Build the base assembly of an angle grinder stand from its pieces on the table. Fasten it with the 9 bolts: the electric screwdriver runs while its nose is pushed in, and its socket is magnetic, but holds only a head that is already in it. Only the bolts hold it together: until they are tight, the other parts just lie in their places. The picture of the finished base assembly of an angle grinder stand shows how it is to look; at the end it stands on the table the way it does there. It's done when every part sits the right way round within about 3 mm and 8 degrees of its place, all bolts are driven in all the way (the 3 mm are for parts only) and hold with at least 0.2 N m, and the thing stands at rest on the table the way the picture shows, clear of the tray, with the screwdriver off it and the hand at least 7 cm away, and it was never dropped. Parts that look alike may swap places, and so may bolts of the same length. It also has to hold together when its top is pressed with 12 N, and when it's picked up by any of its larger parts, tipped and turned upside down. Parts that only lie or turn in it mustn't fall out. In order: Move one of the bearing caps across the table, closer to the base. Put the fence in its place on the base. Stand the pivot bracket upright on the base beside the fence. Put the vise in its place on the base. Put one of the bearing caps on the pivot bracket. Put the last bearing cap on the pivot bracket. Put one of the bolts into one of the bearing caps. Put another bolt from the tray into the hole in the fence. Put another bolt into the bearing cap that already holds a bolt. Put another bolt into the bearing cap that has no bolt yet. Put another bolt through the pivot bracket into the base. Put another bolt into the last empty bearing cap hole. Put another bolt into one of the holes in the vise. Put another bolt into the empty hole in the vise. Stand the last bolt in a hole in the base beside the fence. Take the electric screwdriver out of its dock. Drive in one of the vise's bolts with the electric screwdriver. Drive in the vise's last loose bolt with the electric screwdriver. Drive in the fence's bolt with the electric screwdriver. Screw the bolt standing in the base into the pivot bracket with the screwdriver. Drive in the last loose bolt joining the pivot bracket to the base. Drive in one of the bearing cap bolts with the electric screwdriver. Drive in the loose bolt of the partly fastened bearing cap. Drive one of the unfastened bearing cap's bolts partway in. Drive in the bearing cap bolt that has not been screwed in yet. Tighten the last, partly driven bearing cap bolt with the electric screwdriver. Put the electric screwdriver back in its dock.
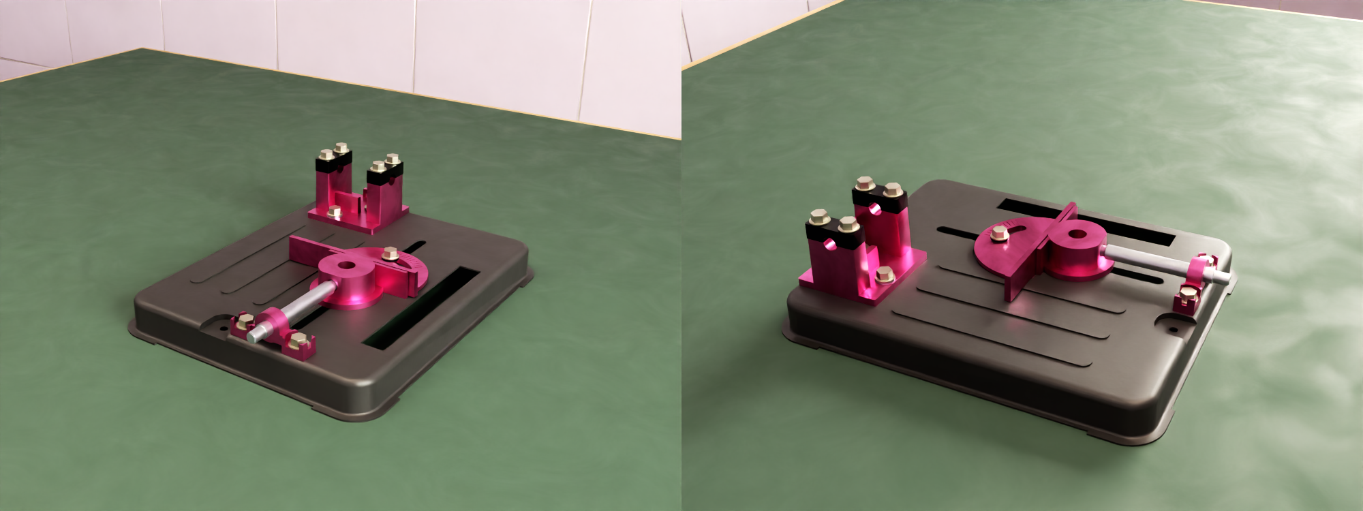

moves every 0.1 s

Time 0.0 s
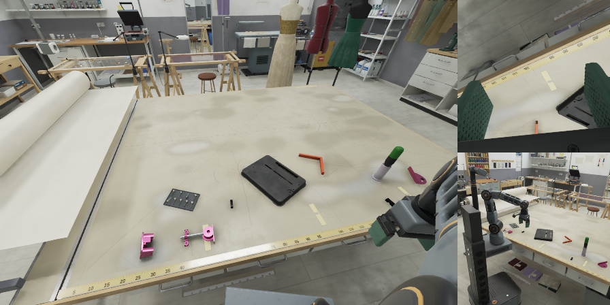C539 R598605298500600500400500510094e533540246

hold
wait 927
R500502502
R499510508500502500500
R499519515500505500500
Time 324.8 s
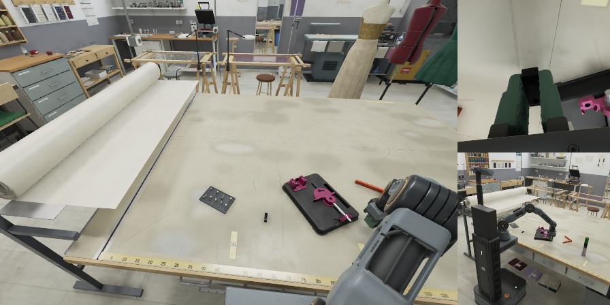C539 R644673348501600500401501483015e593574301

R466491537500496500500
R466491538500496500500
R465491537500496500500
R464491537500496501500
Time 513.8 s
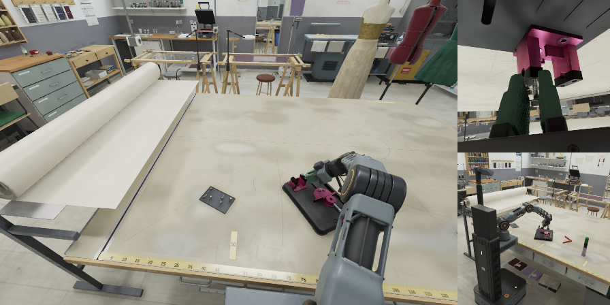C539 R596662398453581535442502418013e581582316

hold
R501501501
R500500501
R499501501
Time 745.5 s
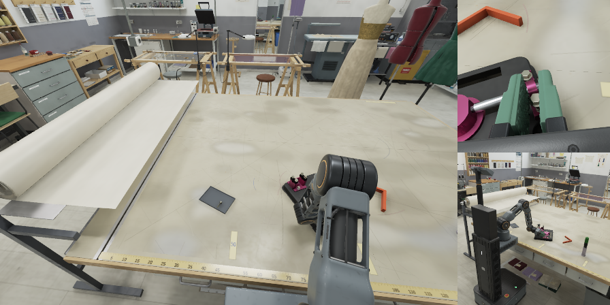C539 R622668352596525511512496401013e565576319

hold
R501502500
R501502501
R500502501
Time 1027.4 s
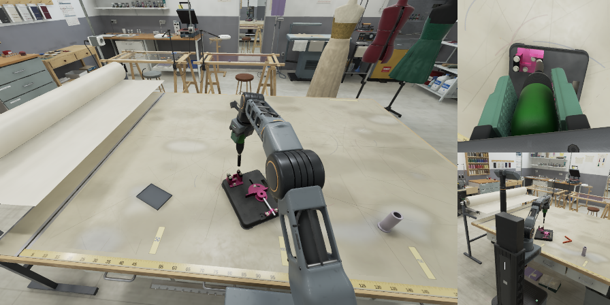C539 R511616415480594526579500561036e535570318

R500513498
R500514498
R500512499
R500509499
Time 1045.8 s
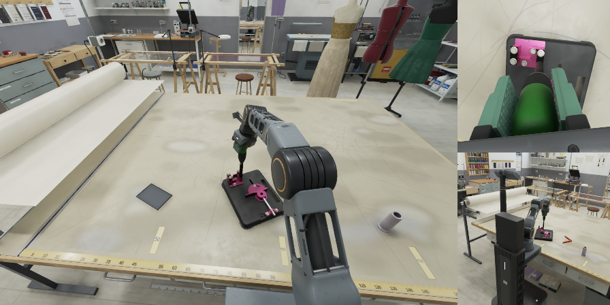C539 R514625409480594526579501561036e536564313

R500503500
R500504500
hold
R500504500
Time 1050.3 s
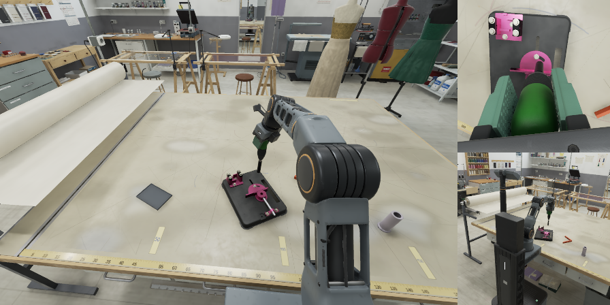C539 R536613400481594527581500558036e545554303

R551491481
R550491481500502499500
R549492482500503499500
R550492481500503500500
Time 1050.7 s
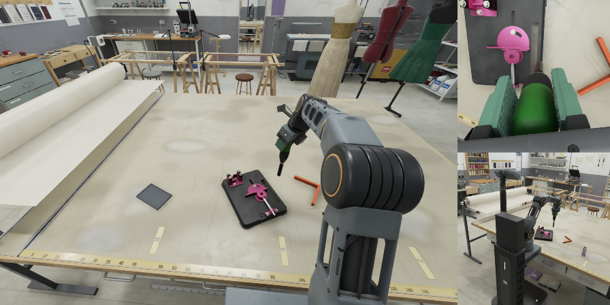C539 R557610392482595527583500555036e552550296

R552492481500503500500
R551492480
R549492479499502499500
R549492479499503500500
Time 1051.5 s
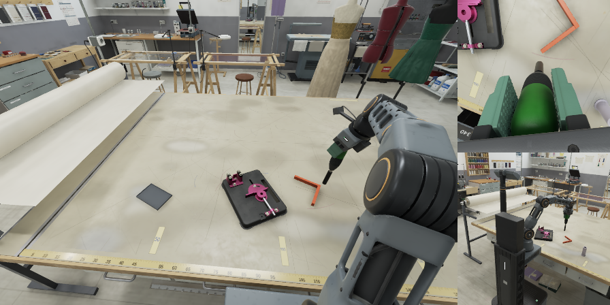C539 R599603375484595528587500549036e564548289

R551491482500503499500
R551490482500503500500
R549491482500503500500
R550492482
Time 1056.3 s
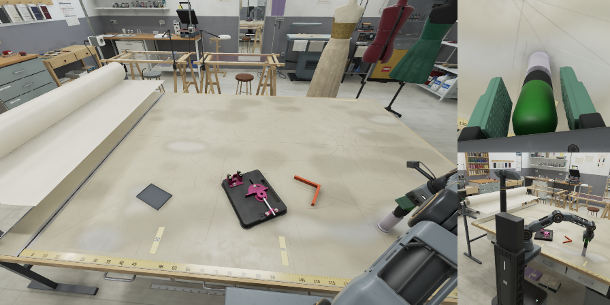C539 R664642350488595530592500539051e601575292

R503478494
R503476494
R502478495
R501486496
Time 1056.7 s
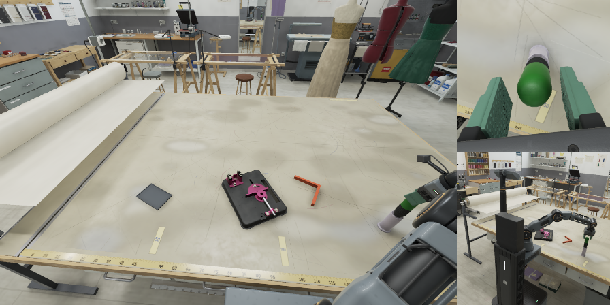C539 R665633348488595530592500539051e600573290

R501494498
hold
hold
hold
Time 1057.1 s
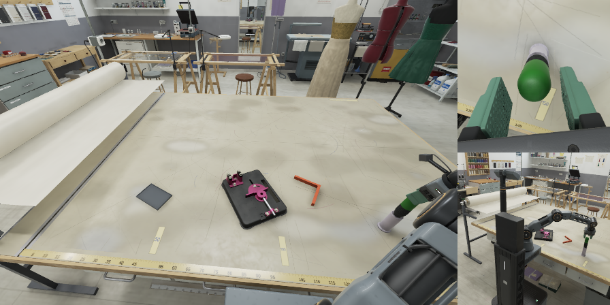C539 R665632348488595530592500539051e600572289

hold
hold
hold
hold
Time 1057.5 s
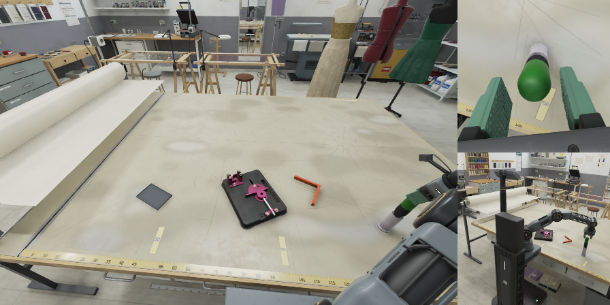C539 R665632348488595530592500539051e600572289

done
